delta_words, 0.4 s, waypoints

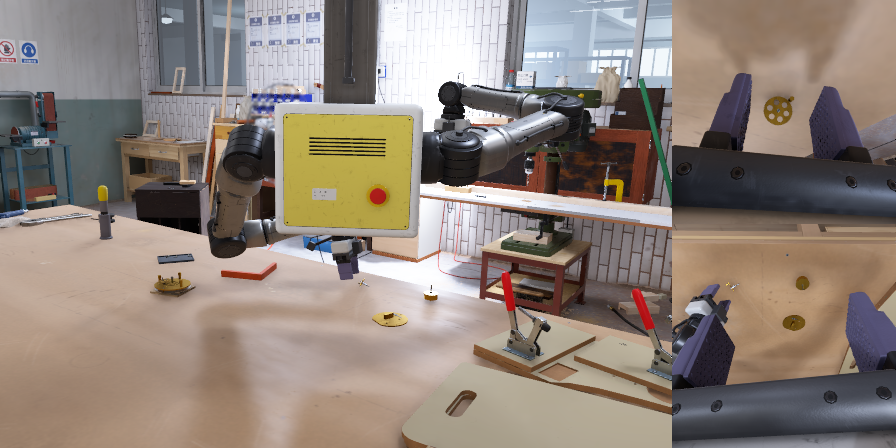R 336 177 1722, -4 100 -8, 90 0 -43, 93. L 46 518 1651, 18 98 -6, 32 0 95, 50. Base. Camera 557, 0 22 98, 100 -1 0

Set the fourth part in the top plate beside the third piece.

L right 20 down 22 near 7 tipaway 0 close 10 B500500500
